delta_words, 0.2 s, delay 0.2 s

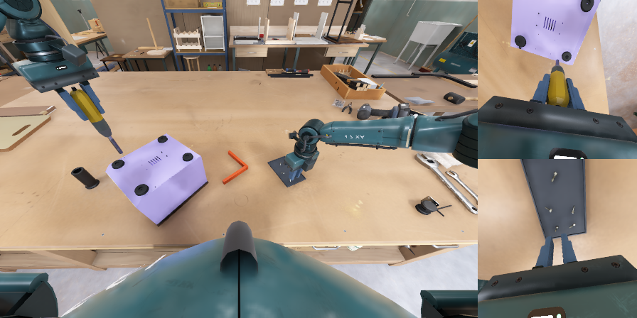R 217 492 385, 0 100 0, 89 0 45, 17. L -382 211 373, 0 100 0, -56 0 -83, 30. Base. Head 0 46. Camera 539, 0 72 69, 100 0 0

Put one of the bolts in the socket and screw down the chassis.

R right 0 L down 6 away 1 tipaway 0 close 29 B500500500 E500499
